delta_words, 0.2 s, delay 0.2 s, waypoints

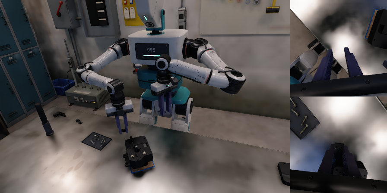R -170 612 755, -1 100 1, 98 0 22, 22. L 55 525 777, 0 100 -1, -81 -1 -59, 31. Base. Camera 703, -4 48 87, 100 9 0

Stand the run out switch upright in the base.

R left 6 up 17 near 36 tipnear 1 cw 14 close 6 L right 0 tipaway 0 B500500500
